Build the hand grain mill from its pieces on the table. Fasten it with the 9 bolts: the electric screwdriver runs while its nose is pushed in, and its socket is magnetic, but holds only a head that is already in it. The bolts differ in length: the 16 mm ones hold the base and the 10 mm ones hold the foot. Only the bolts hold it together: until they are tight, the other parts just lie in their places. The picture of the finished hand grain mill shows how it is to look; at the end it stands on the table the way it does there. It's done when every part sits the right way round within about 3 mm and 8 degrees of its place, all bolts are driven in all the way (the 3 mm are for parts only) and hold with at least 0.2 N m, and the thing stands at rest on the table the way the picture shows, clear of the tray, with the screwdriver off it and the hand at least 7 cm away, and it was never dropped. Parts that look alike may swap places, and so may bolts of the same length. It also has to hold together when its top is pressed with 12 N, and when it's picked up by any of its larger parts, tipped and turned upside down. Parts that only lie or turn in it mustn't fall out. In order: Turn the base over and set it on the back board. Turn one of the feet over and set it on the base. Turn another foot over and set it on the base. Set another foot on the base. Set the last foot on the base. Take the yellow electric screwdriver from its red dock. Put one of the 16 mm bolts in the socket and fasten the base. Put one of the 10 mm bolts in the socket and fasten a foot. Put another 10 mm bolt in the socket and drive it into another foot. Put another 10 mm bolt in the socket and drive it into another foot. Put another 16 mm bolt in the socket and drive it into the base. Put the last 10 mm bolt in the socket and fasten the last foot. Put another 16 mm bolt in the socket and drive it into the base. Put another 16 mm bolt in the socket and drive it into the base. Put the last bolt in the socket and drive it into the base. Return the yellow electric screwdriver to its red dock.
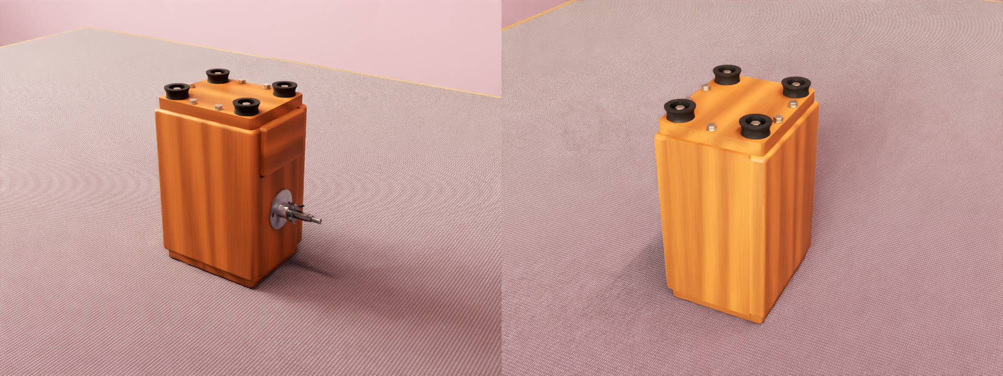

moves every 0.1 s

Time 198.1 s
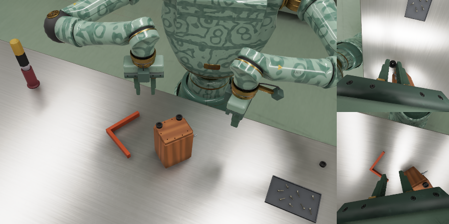C551 R483689424501600498600499502034e421651457 L546690398500600500451500413019e620646406

L446484495500507501500
L447488495499507501500
L446493495499507501500e446500500
L450499495499507501500
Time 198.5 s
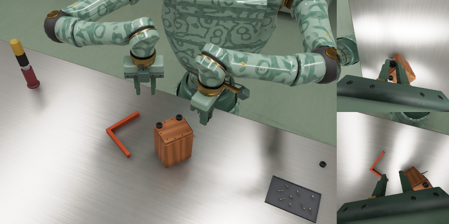C551 R483689424501600498600500502034e421651457 L524686396500600500442500418019e598642404

L459505496499506501500
R501499500 L470509497499505501500
L482510499
L491508500500502501500
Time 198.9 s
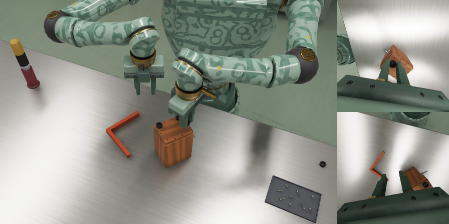C551 R483689424501600498600499502034e421651457 L513689395500600500438500422019e584645407

hold
L500501500
hold
hold
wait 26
